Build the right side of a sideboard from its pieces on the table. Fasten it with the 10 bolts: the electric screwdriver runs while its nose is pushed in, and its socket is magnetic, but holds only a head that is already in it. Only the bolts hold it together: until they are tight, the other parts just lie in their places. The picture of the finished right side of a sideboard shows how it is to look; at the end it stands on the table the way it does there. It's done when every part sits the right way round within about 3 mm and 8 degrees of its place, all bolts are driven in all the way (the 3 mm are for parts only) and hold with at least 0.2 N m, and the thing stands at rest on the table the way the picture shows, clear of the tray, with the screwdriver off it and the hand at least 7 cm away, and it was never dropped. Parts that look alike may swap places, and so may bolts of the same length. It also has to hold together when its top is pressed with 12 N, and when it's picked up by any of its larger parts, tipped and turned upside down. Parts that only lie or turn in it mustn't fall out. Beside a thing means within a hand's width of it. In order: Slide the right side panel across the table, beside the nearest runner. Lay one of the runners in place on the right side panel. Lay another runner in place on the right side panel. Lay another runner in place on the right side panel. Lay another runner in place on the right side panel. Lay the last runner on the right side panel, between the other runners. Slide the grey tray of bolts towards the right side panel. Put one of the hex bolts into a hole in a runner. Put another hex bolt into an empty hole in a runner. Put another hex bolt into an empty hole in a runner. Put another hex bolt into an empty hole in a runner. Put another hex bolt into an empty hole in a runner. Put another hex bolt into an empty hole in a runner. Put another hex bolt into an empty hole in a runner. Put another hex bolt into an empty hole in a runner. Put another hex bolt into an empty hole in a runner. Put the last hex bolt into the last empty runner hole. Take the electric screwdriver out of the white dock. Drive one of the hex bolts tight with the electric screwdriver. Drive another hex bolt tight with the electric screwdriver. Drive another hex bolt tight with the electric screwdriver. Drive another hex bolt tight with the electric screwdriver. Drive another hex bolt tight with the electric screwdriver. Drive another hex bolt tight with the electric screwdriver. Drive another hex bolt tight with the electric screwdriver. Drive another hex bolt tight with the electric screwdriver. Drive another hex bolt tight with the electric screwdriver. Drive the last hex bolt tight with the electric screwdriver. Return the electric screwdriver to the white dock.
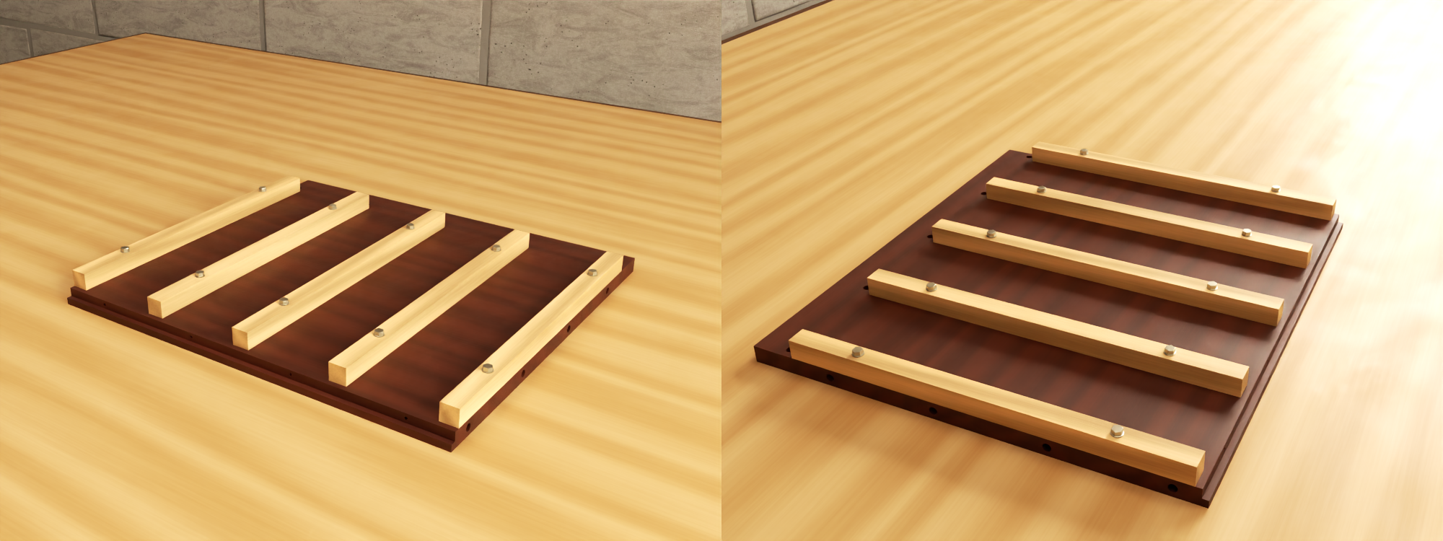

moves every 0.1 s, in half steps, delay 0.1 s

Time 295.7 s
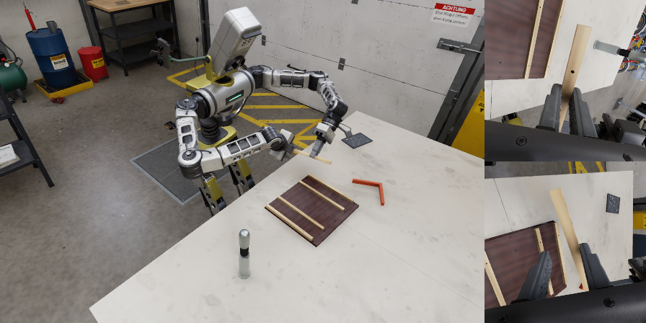C539 R552690502546571553546430554036e460662449 L574688492455572447450431449011e593653593

R477466473 L499516504485546461500
R475466472500500500508 L494522501485548461500
R473466472499500502500 L493526500485548461500
R468470472499502504500 L494528498485550461500
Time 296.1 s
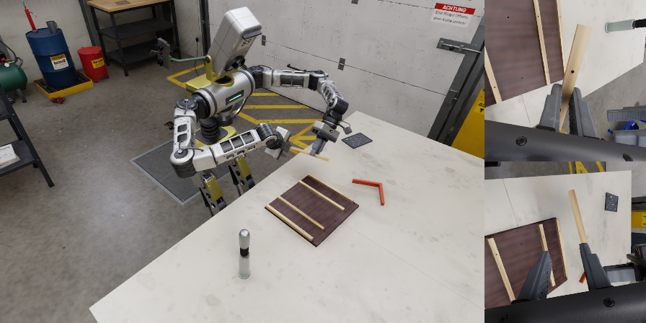C539 R547683496546571553546430554044e454659448 L574689494459578454420444477011e592653591

R459478471498508511500 L493530500487552462500
R452488471497514519500 L493530500488552463500
R451492472495516526500 L493530500490552465500
R450498474494518527500 L493528500492554466500
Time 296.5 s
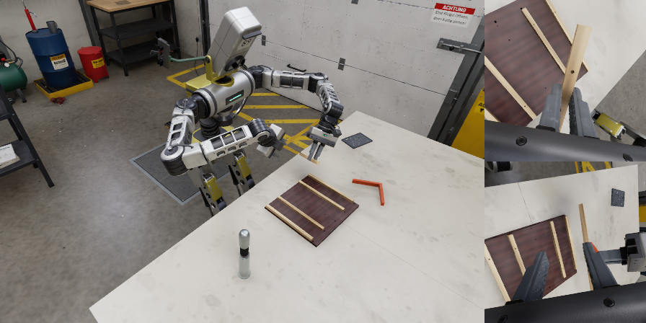C539 R539678490543576549555435552044e447655448 L573696494466585460406469516011e592654588

R449502476493518524500e470476502 L493528500492556468500e493496481
R449502476492518523500 L492530502492556468500
R450498474492520523500 L493530500494556470500
R451498477492520523500 L493530500494558472500
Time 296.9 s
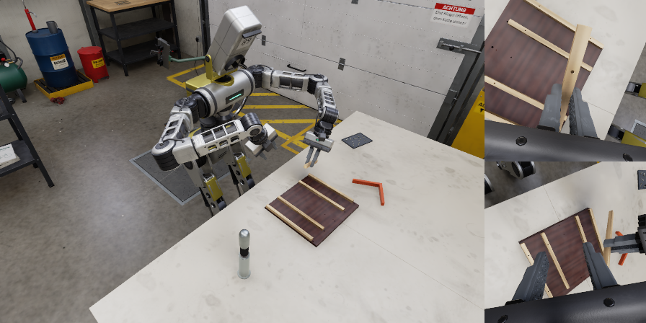C539 R528677484534585540573449546044e441651448 L571702494473591468417494555011e590654584

R449498476493520522500 L493526500496558473500
R449500476491522521500 L493528500496558473500
R450500474490522519500 L493528500498560474500
R448500473488520521500 L494528501499560476500
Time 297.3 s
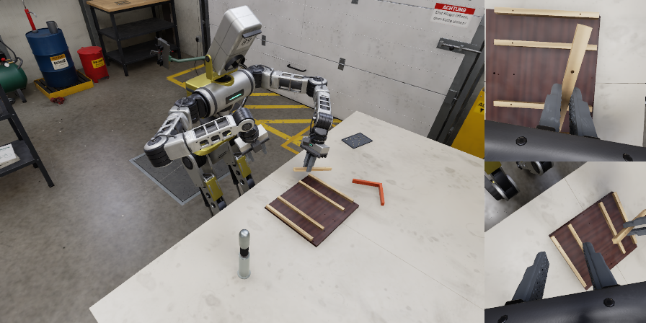C539 R517677479525592529587465536044e435648449 L570708494480595476450511586011e589655579

R448498473490520519500 L496528499501560477500
R447498475490522519500 L494528498502560479500
R446498474488522518500 L493528500503562481500
R447498472488522518500 L494526501503562481500
